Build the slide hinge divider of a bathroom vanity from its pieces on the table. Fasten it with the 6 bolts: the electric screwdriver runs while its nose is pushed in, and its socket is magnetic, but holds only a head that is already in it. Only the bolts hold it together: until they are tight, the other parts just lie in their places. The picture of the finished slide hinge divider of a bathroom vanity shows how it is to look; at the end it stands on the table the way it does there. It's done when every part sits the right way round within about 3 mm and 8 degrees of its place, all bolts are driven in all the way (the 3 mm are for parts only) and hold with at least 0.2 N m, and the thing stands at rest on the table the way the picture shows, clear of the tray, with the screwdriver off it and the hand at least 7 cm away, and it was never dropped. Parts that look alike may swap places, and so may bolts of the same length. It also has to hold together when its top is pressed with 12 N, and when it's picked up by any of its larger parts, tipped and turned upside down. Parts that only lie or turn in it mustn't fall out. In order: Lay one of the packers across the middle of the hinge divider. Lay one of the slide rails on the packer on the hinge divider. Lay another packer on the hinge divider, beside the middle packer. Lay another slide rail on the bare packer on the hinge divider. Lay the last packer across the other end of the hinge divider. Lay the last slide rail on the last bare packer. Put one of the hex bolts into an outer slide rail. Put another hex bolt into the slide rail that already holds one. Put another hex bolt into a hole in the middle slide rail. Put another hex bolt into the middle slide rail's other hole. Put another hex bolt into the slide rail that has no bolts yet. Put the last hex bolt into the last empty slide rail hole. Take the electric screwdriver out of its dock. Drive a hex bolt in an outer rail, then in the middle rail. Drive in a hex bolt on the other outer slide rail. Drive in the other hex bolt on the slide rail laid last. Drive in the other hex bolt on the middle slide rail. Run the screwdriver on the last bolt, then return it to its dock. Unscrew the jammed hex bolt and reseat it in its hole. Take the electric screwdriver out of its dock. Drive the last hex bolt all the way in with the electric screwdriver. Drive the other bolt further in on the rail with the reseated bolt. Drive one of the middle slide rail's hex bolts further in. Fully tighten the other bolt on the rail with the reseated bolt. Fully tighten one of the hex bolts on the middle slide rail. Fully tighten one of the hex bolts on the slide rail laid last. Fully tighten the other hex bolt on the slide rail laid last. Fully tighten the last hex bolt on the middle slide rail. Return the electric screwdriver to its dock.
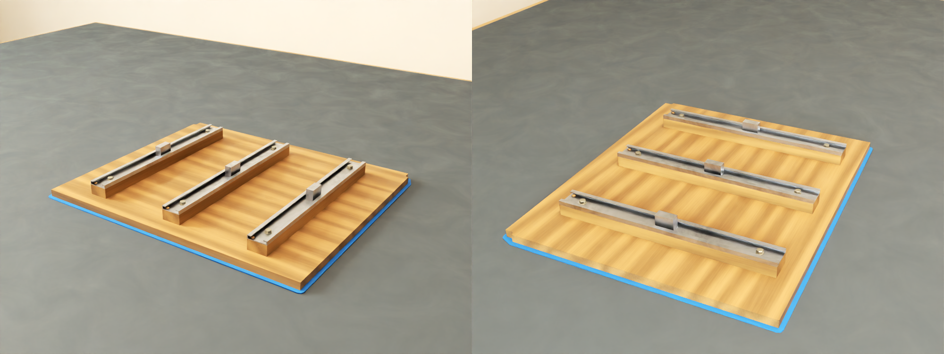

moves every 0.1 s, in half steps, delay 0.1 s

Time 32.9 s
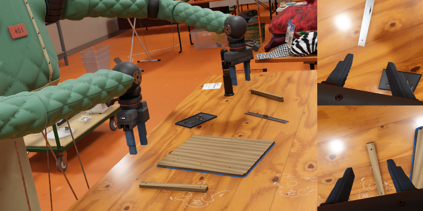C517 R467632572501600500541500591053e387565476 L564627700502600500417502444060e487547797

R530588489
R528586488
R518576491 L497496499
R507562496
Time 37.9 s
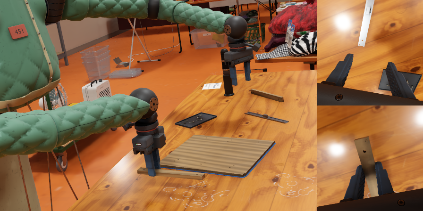C517 R476646570501600500554499584020e390571479 L564627700502600500417502444060e486547797

R528454537500538500500
R537474546500536500500
R542488552500536500500
R542494552499536498500
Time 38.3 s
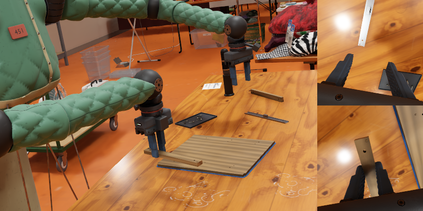C517 R483638578500600500575500567020e401574486 L564628700502600500417502444060e487547797

R542498552499536498500
R541498553500536500500
R539498554500536500500
R542498557501536497500
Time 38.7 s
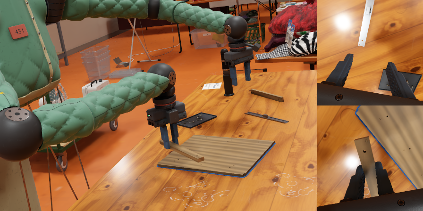C517 R491638588500600499588500547020e409578493 L564628700502600500417502444060e487547797

R544498556501536497500
R545496553499536498500
R542496552500536500500
R543496554500538500500
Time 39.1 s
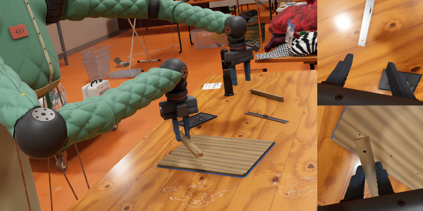C517 R501638601501600499598500522020e420583504 L564628700502600500417502444060e487547797

R542498552499536498500
R541496553499536498500
R542494555499536498500
R543494554499536498500
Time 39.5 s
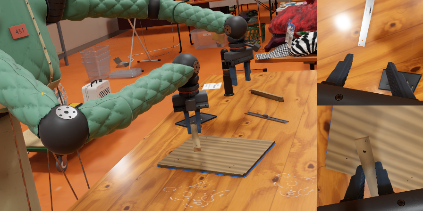C517 R512638614500600499600500490020e432587519 L564628700502600500417502444060e487547797

R542494552501536497500
R542496555502538499500
R539506554500536500500e535522574
R535518547499534498500 Le510500488
